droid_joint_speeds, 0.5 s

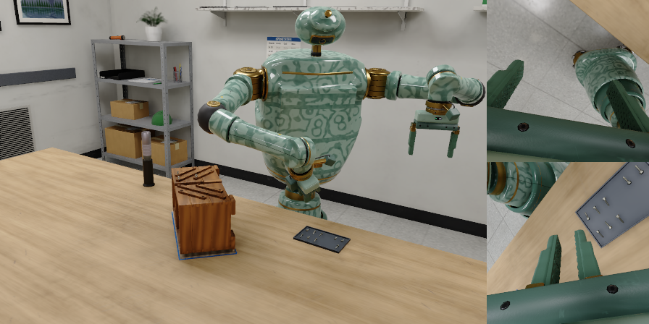R joints 86 33 -92 83 -97 107 -92, 439 -125 145, -51 29 -81, 85 33 -42, 18. L joints 96 53 -76 112 139 -128 85, 454 249 273, -1 0 -100, -34 -94 0, 100. Torso joints 304. Base. Camera 1535 -492 626, -94 15 -32, 16 99 2

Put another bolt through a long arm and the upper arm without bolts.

[-0.33, -0.49, 0.08, -0.78, 0.19, -0.20, -1.25, 0.81, 0.04, 0.00, 0.00, 0.00, 0.04, -0.02, 0.02, 0.09, -0.010, 0.000, 0.000, 0.000]
